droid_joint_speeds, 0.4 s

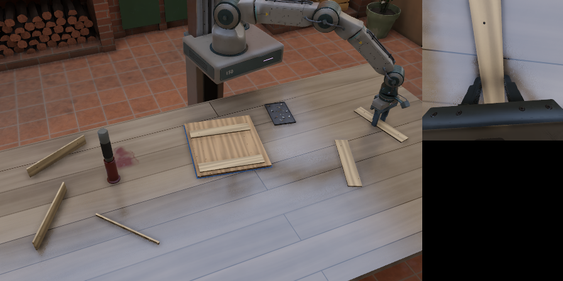R joints -39 79 -3 51 3 51 35, 588 418 13, 0 0 -100, 4 -100 0, 42. Torso joints 604. Base. Camera 1375 -875 1097, -64 38 -66, 52 86 0

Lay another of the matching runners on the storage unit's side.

[0.00, -0.03, 0.00, 0.03, 0.00, 0.00, 0.00, 0.70, 0.000, 0.000, 0.000, 0.000]
